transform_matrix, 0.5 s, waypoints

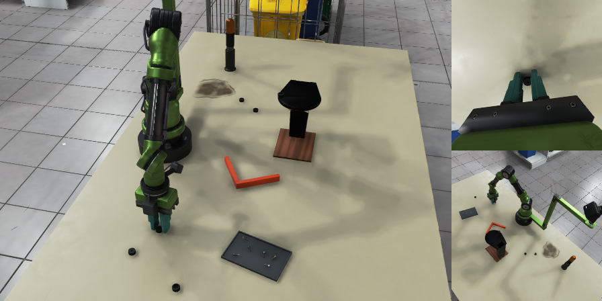R 103 -338 13, 0 0 -100, 99 -13 -1, 21. Camera 465 -1109 898, -19 77 -61, 97 23 -1
matrix: 0.127 0.992 -0.004 0.103 0.992 -0.127 0.005 -0.338 0.004 -0.005 -1.000 0.013; gripper: 0.021

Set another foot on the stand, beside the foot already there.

matrix: 0.127 0.992 -0.005 0.103 0.992 -0.127 0.004 -0.337 0.004 -0.005 -1.000 0.018; gripper: 0.015
